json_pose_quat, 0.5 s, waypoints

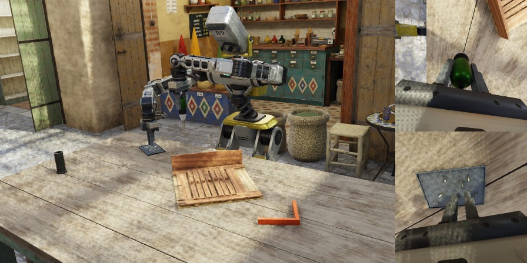R 402 -300 44, -1 0 -100, 33 94 0, 16. L 401 -81 259, -1 0 -100, 100 -1 -1, 36. Base. Camera 1705 1019 677, -75 -59 -30, -60 80 -6
{"right": {"position": [0.402, -0.300, 0.044], "rotation": [0.004, -0.169, -0.986, -0.001], "gripper": 0.016}, "left": {"position": [0.401, -0.081, 0.259], "rotation": [0.004, -0.709, -0.705, 0.002], "gripper": 0.036}, "base": [0.000, 0.000, 0.000]}

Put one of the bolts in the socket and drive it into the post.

{"right": {"position": [0.402, -0.295, 0.033], "rotation": [-0.001, -0.149, -0.989, 0.001]}, "left": {"position": [0.400, -0.081, 0.261], "rotation": [0.005, -0.709, -0.705, 0.003], "gripper": 0.026}}
